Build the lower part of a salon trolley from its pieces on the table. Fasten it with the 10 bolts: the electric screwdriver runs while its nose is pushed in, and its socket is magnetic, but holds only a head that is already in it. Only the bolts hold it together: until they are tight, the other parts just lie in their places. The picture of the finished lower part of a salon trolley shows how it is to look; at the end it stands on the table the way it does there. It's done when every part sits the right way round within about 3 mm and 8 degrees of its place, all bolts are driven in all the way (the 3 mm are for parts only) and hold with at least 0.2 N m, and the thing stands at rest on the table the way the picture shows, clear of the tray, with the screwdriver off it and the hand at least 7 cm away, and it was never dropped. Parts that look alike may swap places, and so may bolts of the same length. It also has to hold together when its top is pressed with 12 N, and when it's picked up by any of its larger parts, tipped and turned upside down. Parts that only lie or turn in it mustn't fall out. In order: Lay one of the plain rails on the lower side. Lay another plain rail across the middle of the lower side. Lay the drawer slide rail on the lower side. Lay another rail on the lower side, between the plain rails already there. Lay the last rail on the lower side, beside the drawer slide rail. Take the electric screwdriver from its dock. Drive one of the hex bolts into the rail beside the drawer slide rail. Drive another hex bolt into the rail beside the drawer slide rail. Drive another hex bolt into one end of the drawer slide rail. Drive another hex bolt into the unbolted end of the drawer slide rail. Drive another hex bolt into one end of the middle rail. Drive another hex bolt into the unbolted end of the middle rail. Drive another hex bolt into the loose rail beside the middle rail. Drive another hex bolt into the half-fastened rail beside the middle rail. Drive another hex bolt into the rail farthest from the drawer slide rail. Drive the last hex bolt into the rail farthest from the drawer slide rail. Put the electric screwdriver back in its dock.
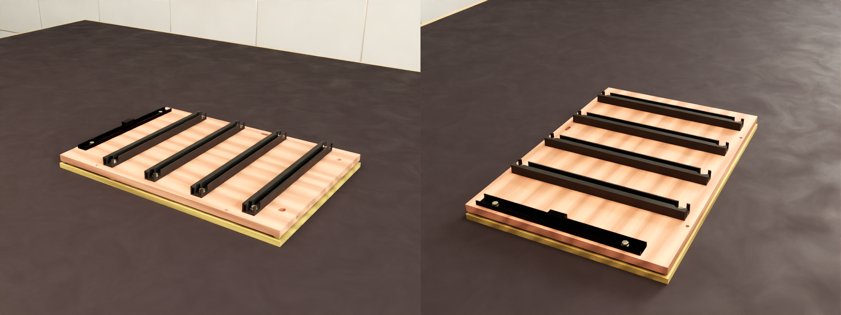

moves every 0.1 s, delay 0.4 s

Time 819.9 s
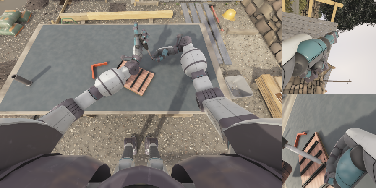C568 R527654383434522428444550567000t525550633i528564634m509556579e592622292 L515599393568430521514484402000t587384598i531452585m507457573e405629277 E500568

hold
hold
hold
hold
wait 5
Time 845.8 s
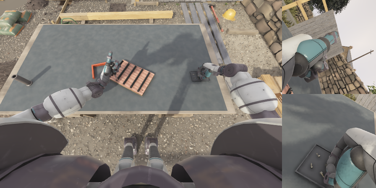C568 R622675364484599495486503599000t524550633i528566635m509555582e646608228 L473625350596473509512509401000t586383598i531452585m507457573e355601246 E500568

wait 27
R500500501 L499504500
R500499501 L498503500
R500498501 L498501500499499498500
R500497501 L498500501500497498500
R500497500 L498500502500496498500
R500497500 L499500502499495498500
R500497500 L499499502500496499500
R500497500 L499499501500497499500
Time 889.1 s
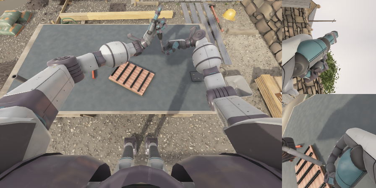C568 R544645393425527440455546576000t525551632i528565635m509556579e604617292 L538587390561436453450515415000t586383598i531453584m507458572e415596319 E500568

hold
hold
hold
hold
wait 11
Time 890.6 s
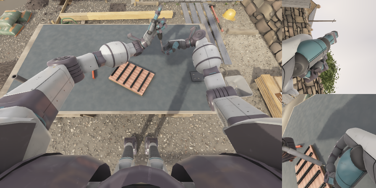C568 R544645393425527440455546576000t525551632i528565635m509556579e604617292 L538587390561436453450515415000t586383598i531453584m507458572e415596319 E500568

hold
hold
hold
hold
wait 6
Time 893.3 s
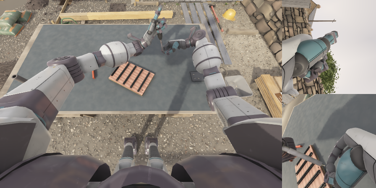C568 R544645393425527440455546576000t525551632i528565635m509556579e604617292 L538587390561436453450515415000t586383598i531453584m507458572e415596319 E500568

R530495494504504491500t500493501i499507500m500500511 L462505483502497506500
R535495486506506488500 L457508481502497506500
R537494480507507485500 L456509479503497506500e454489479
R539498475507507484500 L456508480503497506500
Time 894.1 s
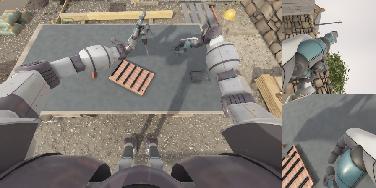C568 R565642389428549451474546585000t524544633i527573635m509555592e619615283 L514590380571445456454512412000t586383598i531453584m507458572e390592309 E500568

R540512474507507484500 L459511481503497506500
R540514475507507484500 L459515482502497506500
R540512478507508484500 L458517483502498506500e474485477
R540514478507508484500 L459517482503498506500
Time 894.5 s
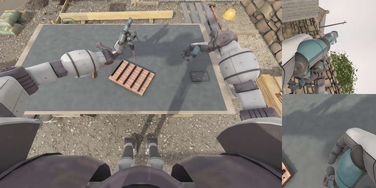C568 R582645379437570465494540591000t524544633i527573635m509555592e634612264 L496595372578452458458510410000t586383598i531453584m507458572e372587297 E500568

R539517476507507484500 L461516482503497506500
R538520475507507484500 L464518484502497505500
R536521476506507484500 L468519486502498505500
R531523480505506486500 L475520490502499504500
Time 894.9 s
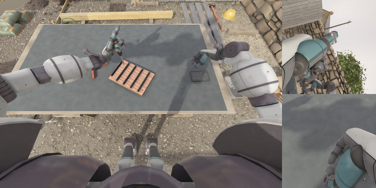C568 R602652369455588482516527595000t524544633i527573635m509555592e648605241 L476602363584462462462509408000t586383598i531453584m507458572e356579283 E500568

R524525485505505489500 L482520495
R515525491503503493500 L491521498501500501500
R507523495501502496500 L497518500
R503517499 L500512501e504503505
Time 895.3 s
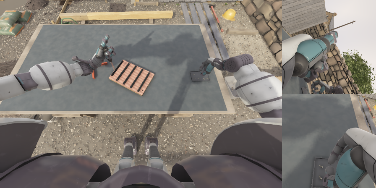C568 R617660361472596493529515595000t524544633i527573635m509555592e652601229 L463610357588468464465508407000t586383598i531453584m507458572e351576276 E500568

R500511499 L501507500
R500504500 L500502500500500501500
hold
hold
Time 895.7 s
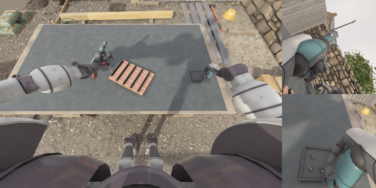C568 R623670357481598498534508594000t524544633i527573635m509555592e650604221 L460618356588469465466509407000t586383598i531453584m507458572e351579275 E500568

hold
hold
hold
hold
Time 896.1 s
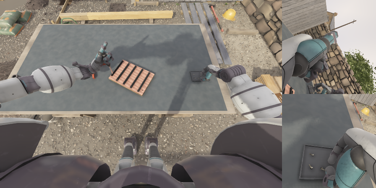C568 R623671357481598498534508594000t524544633i527573635m509555592e650604221 L460619356588469465465508407000t586383598i531453584m507458572e352579275 E500568

hold
hold
hold
hold
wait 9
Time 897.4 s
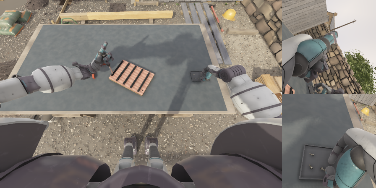C568 R623671357481598498534508594000t524544633i527573635m509555592e650604221 L460619356588469465465508407000t586383598i531453584m507458572e352579275 E500568

hold
hold
hold
hold
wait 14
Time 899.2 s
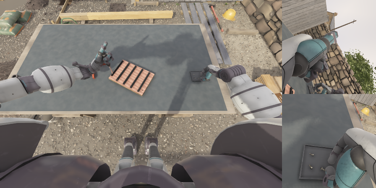C568 R623671357481598498534508594000t524544633i527573635m509555592e650604221 L460619356588469465465508407000t586383598i531453584m507458572e352579275 E500568

hold
hold
hold
hold
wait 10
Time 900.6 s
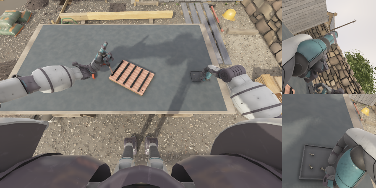C568 R623671357481598498534508594000t524544633i527573635m509555592e650604221 L460619356588469465465508407000t586383598i531453584m507458572e352579275 E500568

hold
hold
hold
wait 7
L501501500
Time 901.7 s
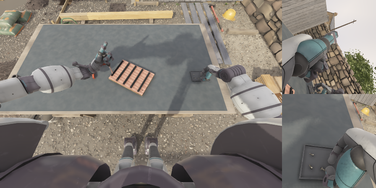C568 R623671357481598498534508594000t524544633i527573635m509555592e650604221 L460619356588469465465508407000t586383598i531453584m507458572e352579275 E500568

L501502499
L500503499
L500504499
L500504499
L500503499
L500502499
L500502499
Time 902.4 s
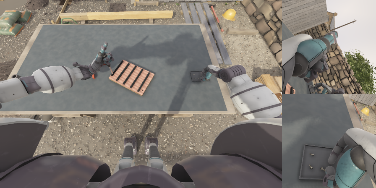C568 R623671357481598498534508594000t524544633i527573635m509555592e650604221 L460621356588469465466508406000t586383598i531453584m507458572e352579275 E500568

L500501500
hold
L499499500
hold
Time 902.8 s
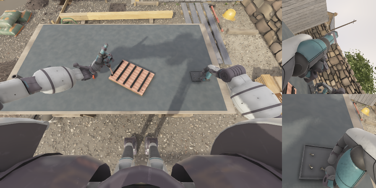C568 R623671357481598498534508594000t524544633i527573635m509555592e650604221 L460622356588469465466508407000t586383598i531453584m507458572e352580275 E500568

L500500500
L502501500
L502501500
L501501500
L500501500
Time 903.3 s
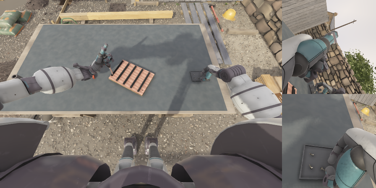C568 R623671357481598498534508594000t524544633i527573635m509555592e650604221 L459622356588469465465508407000t586383598i531453584m507458572e352580275 E500568

L500502500
L500502499
L500499500
L500499500
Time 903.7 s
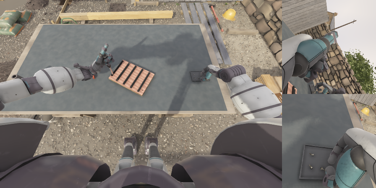C568 R623671357481598498534508594000t524544633i527573635m509555592e650604221 L460623356588469465465508407000t586383598i531453584m507458572e353581275 E500568

hold
hold
hold
hold
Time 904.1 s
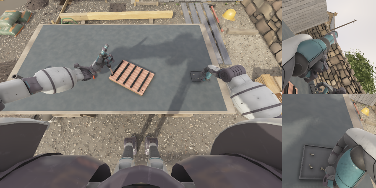C568 R623671357481598498534508594000t524544633i527573635m509555592e650604221 L460623356588470465465508407000t586383598i531453584m507458572e353581275 E500568

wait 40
L500499500
L499499500
hold
hold
L500499501
hold
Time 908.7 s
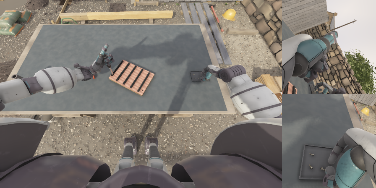C568 R623671357481598498534508594000t524544633i527573635m509555592e650604221 L460623356588469465465508407000t586383598i531453584m507458572e353581275 E500568

L499498500
L499499498
hold
hold
L500501500
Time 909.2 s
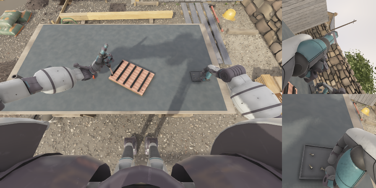C568 R623671357481598498534508594000t524544633i527573635m509555592e650604221 L459623356588469465465508407000t586383598i531453584m507458572e353580275 E500568

Li501499496
L501500500
L501500500
L501501500
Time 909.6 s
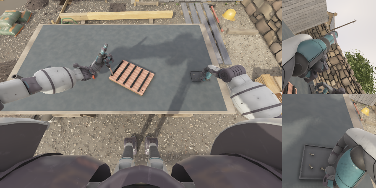C568 R623671357481598498534508594000t524544633i527573635m509555592e650604221 L459622356588469465465508407000t586383598i531453584m507458572e353580275 E500568

L501501500
L501502500
hold
L500499500
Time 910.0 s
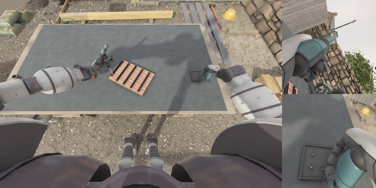C568 R623671357481598498534508594000t524544633i527573635m509555592e650604221 L459623356588469465465508407000t586383598i532453584m507458572e353581275 E500568

L499499500500500500500
hold
hold
hold
hold
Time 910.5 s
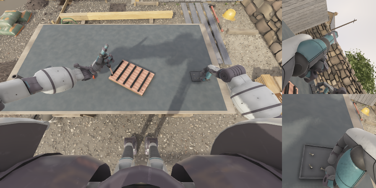C568 R623671357481598498534508594000t524544633i527573635m509555592e650604221 L460623356589470465465508407000t586383598i532453584m507458572e353580275 E500568

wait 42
L500498500
L500497500
L501498500500500500500
hold
L502500499
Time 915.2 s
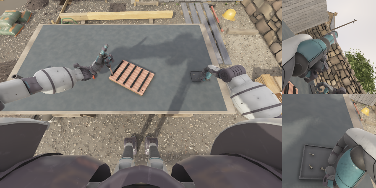C568 R623671357481598498534508594000t524544633i527573635m509555592e650604221 L459623356588470465465508407000t586383598i532453584m507458572e353580275 E500568

L501500500
hold
hold
L500500499
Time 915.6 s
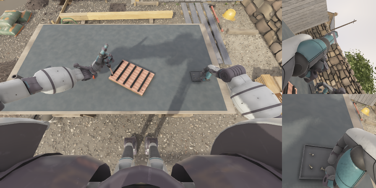C568 R623671357481598498534508594000t524544633i527573635m509555592e650604221 L460622356588469465465508407000t586383598i532453584m507458572e353581275 E500568

hold
L500500500
L499500501
hold
L499500500
L499499500
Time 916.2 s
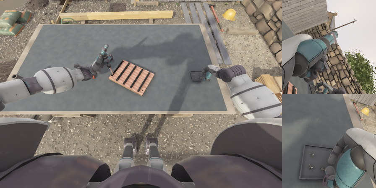C568 R623671357481598498534508594000t524544633i527573635m509555592e650604221 L460623356588469465466508406000t586383598i532453584m507458572e353581275 E500568

hold
L500500500
L501500500
L501500500
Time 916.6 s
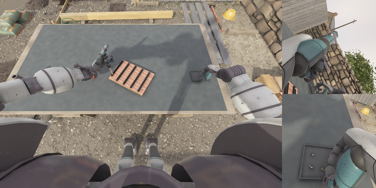C568 R623671357481598498534508594000t524544633i527573635m509555592e650604221 L459623356588469465465508407000t586383598i532453584m507458572e353581275 E500568

L501501500
hold
L500502499
L500499500
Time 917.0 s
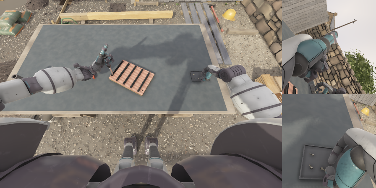C568 R623671357481598498534508594000t524544633i527573635m509555592e650604221 L460623356588470465465508407000t586383598i532453584m507458572e353581275 E500568

L500499500
hold
hold
hold
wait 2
